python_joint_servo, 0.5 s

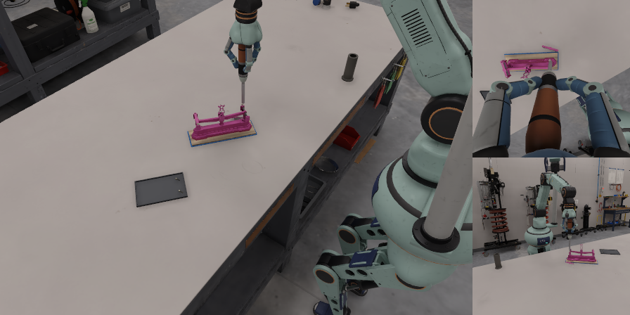R joints 0 26 83 0 61 161, 541 2 237, 1 0 -100, -94 -33 -1, 22, tips 0 -25 144, 15 7 142, -15 7 142. Torso joints 253. Base. Camera -11 782 836, 41 -55 -73, -80 -60 -1
arm.servo_j([-0.003, 0.459, 1.454, 0.003, 1.057, 2.804])
arm.gripper.move(0.022)
arm.move_thumb(0.000, -0.025, 0.144)
arm.move_index(0.015, 0.007, 0.142)
arm.move_middle(-0.015, 0.007, 0.142)
torso.move(0.253)
base.move(0.000, 0.000, 0.000)

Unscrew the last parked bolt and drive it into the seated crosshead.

arm.servo_j([-0.001, 0.471, 1.448, 0.004, 1.051, 2.802])
arm.gripper.move(0.007)
arm.move_thumb(-0.001, 0.003, 0.128)
arm.move_index(-0.005, -0.008, 0.127)
arm.move_middle(0.006, -0.011, 0.124)
